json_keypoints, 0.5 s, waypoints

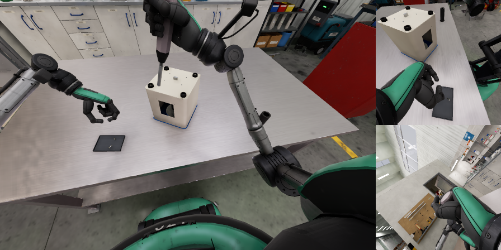R 473 6 452, -23 94 26, 94 14 31, 0, tips 36 65 102, 20 36 70, 5 35 71, -9 30 68, -21 28 67. L 481 207 123, -53 3 -85, -26 95 20, 4, tips 17 -33 107, 18 -61 108, 6 -43 74, -10 -40 66, -22 -39 59. Base. Camera 140 -18 509, 57 -15 -81, -22 -98 3
{"right": {"points": [500.8, -106.8, 420.4, 464.0, 4.4, 448.6, 482.9, 7.2, 454.7], "thumb": [36.3, 65.4, 101.8], "index": [19.5, 36.3, 70.5], "middle": [5.5, 34.7, 70.5], "ring": [-8.8, 29.6, 68.0], "little": [-20.8, 27.9, 66.9]}, "left": {"points": [544.1, 203.7, 225.3, 477.7, 218.6, 125.7, 483.8, 196.2, 121.1], "thumb": [17.4, -33.5, 106.7], "index": [18.0, -61.0, 107.6], "middle": [6.3, -43.2, 74.2], "ring": [-10.2, -40.1, 66.0], "little": [-21.6, -39.4, 59.3]}, "base": [0.0, 0.0, 0.000]}

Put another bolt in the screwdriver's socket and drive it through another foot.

{"right": {"points": [475.9, -123.8, 389.4, 435.8, -15.5, 423.8, 454.4, -12.7, 430.6], "thumb": [34.3, 72.4, 97.8], "index": [20.5, 42.4, 52.5], "middle": [4.6, 41.7, 55.7], "ring": [-10.8, 39.7, 48.0], "little": [-22.6, 40.1, 46.9]}, "left": {"points": [499.4, 207.5, 185.1, 463.6, 237.9, 74.0, 458.7, 215.2, 71.9], "index": [18.5, -60.6, 107.6], "middle": [6.6, -43.1, 73.5], "ring": [-10.2, -39.4, 65.5], "little": [-21.4, -39.7, 59.6]}, "base": [0.1, 0.0, 0.000]}
